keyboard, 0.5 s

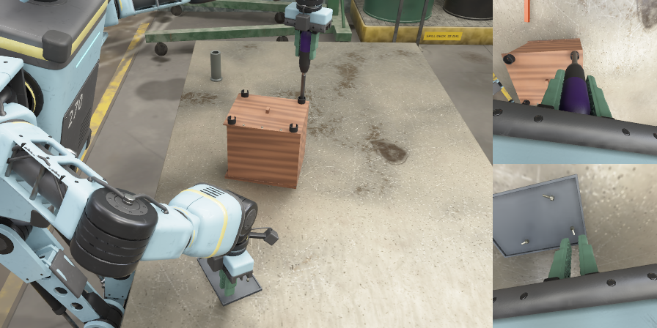R -40 845 682, -9 100 -5, 48 0 -88, 12. L 158 548 1217, 1 100 1, 87 0 -49, 30. Base. Camera 881, 0 60 80, 100 0 0

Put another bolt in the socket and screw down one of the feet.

R> f11 q1 x4 L> f1 x30
